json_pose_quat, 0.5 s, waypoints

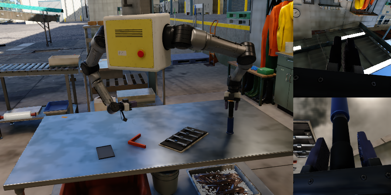R 463 -406 180, -25 0 -97, -1 -100 0, 51. L 352 256 169, 87 -49 -4, 50 87 0, 8. Base. Camera -1269 -712 819, 84 45 -31, 46 -89 -5
{"right": {"position": [0.463, -0.406, 0.180], "rotation": [0.002, -0.992, 0.003, 0.126], "gripper": 0.051}, "left": {"position": [0.352, 0.256, 0.169], "rotation": [0.669, 0.184, 0.698, -0.178], "gripper": 0.008}, "base": [0.000, 0.000, 0.000]}

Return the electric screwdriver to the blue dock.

{"right": {"position": [0.462, -0.406, 0.182], "rotation": [0.002, -0.992, 0.003, 0.125], "gripper": 0.070}, "left": {"position": [0.352, 0.256, 0.170], "rotation": [0.669, 0.185, 0.698, -0.179], "gripper": 0.009}}
